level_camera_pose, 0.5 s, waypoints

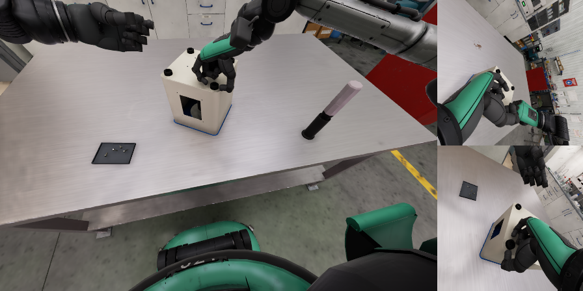R -1 253 343, 0 100 0, -88 0 47, 21, tips 16 22 106, 17 71 108, 7 44 72, -10 41 64, -22 39 58. L -138 131 385, 100 0 -5, -5 -42 -91, 20, tips 17 -22 106, 17 -71 107, 6 -44 74, -10 -40 66, -21 -39 59. Base. Camera 441, 4 85 53, 100 -5 0
R500563336500600500412500547021t500500500i500500500m500500500r500500500l500500500 L465533346600500495495458409020t500500500i500500500m500500500r500500500l500500500 B500500500

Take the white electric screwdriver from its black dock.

R500562336500600500412500547021i500501500m500500503r500500501l500500501 Lm500500499l500500499
